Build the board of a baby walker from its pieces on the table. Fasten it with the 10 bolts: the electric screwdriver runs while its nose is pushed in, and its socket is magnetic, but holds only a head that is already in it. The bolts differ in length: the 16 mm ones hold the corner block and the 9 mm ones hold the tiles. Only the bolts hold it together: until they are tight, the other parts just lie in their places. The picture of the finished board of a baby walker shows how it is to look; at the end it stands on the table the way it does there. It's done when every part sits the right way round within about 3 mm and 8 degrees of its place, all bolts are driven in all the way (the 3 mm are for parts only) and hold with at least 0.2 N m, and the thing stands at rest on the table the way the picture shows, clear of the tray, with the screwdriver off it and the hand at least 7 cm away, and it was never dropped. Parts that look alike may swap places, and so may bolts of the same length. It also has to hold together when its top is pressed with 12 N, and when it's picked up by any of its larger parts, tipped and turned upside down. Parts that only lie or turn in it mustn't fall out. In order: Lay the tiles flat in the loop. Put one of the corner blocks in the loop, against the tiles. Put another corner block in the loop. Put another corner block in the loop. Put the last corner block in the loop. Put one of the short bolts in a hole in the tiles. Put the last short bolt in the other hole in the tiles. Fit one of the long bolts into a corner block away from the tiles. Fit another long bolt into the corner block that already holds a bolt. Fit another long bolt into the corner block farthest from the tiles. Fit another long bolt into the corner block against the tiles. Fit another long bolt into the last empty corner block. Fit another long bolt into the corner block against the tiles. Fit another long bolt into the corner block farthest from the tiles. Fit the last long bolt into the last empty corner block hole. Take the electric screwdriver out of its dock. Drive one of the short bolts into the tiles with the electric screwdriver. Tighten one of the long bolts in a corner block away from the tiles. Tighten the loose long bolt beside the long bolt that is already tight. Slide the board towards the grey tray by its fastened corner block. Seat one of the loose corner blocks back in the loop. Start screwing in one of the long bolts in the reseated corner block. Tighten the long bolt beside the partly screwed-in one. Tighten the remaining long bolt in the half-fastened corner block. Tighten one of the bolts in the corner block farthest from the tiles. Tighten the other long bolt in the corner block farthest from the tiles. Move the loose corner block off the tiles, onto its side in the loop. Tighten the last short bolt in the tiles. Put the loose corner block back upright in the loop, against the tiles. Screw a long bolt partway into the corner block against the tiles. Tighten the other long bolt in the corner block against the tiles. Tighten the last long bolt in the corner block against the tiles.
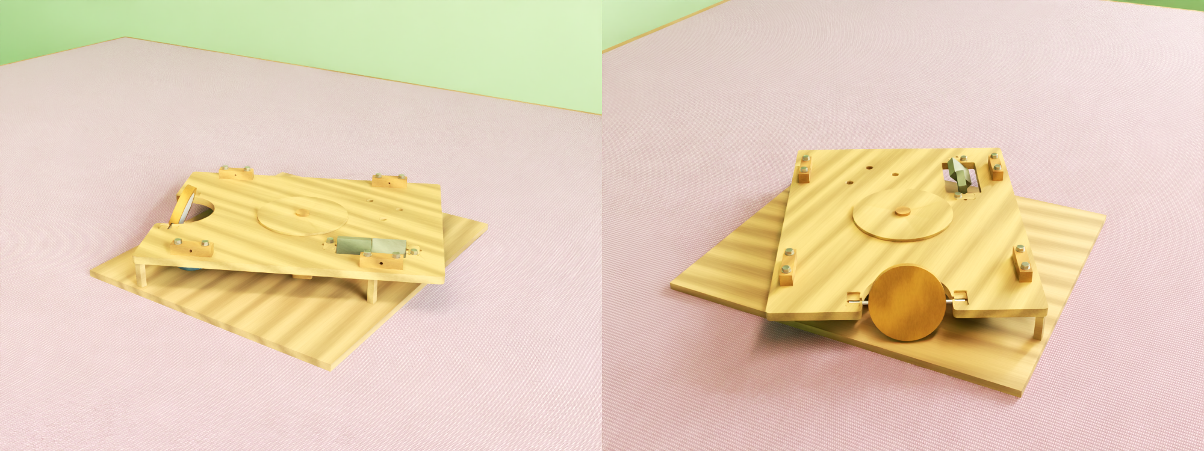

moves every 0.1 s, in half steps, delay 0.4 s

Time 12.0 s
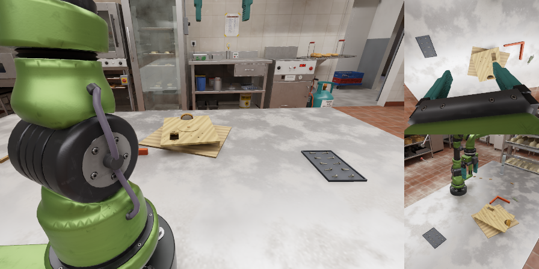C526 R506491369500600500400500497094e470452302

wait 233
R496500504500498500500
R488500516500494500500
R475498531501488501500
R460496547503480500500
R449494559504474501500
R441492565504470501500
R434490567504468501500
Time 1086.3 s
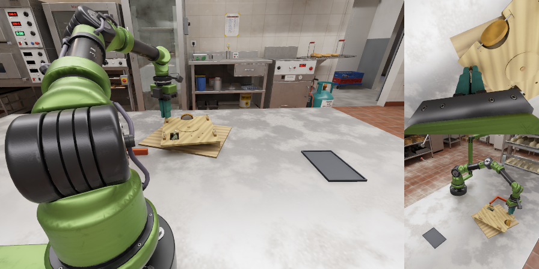C526 R457569430500600500588500452008e438497356

hold
hold
hold
hold
hold
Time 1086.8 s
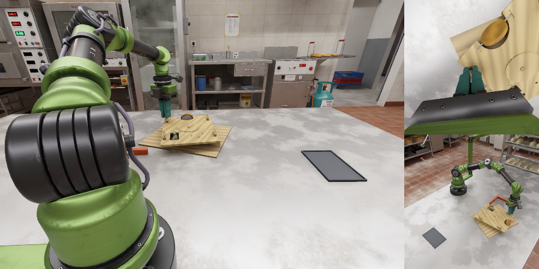C526 R457569430500600500588500452008e438497356

hold
hold
hold
hold
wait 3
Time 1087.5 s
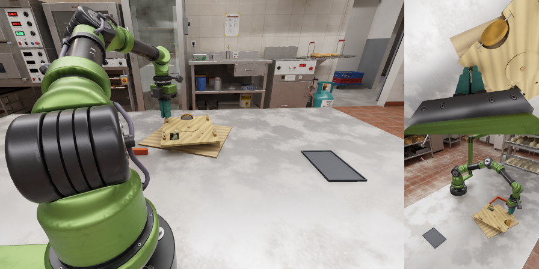C526 R457569430500600500588500452008e438497356

hold
hold
hold
hold
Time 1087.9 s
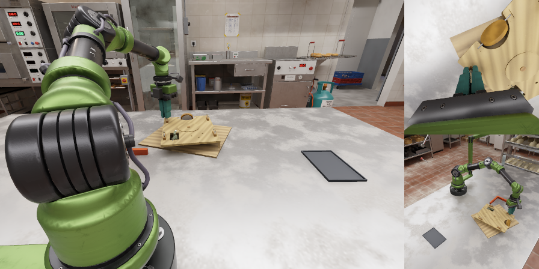C526 R457569430500600500588500452008e438497356

R500496500
R500488500
R494476500503494500500
R487462499503486500540
R467450497501474501540
R446440497503460503540
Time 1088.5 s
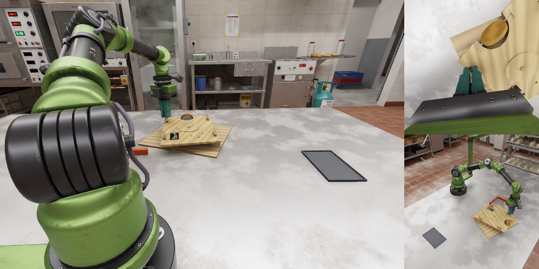C526 R457569430500600500588500452008e438497356

R427440494504446501540
R418446493506438500540
R413454494504436501527
R410460491504436501500
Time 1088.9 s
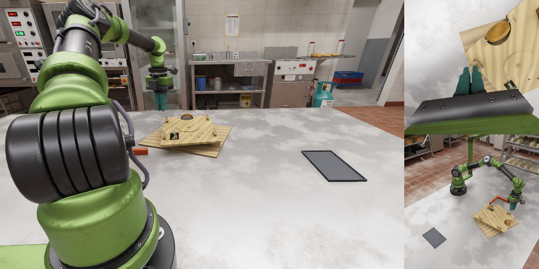C526 R452560430499600501594501465014e437493354

R412470487504434501500
R414480484503434500500
R418484483504436498500
R421484480504436498500
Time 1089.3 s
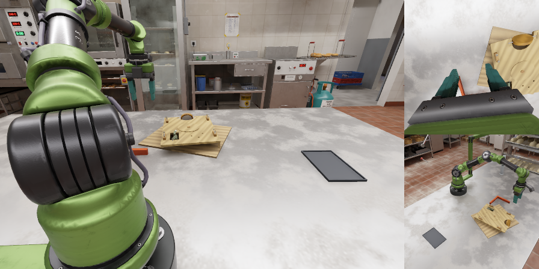C526 R435549428497600504600502509062e434487348

R420482475501434499500
R419482473501434499500
R422484470501436499500
R425484467501436496500
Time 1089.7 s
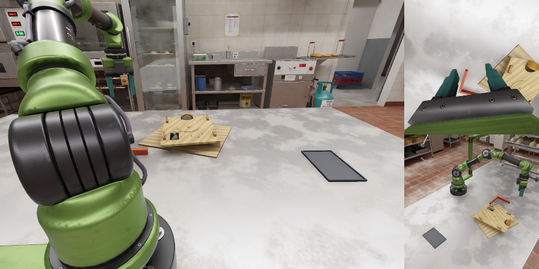C526 R417544424496600506584500555062e430484345

R426484465501434496500
R425486464500434497500
R426490462500436497500
R425494461500436497500
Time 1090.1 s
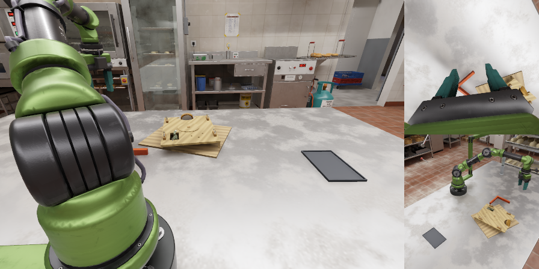C526 R400541418495600504548499588062e426484342

R429496459500434497500
R434496459500434497500
R437498456500436497500
R437500453500436497500
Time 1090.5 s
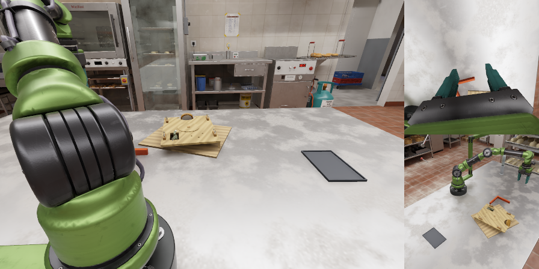C526 R386538411496600503508497600062e422485339

R439498448500434497500
R441498443500434497500
R441498443501434499500
R441502443500434500500
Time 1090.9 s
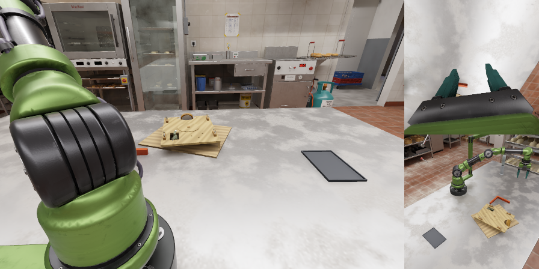C526 R370537401497600501455498589062e417488338

R442502442500434500500
R445502439501436501500
R452500440503436503500
R458502443503436503500
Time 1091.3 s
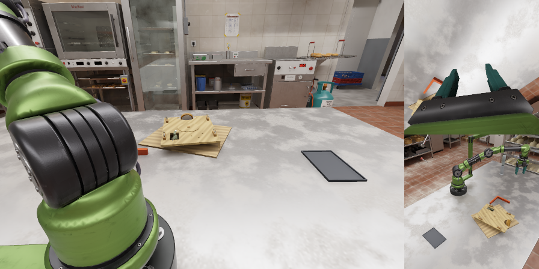C526 R357537389499600501418498557062e412489333

R460502442502434504500e503476479
R462500438503434506500
R463500437505434507500e516468485
R463504434505434510500
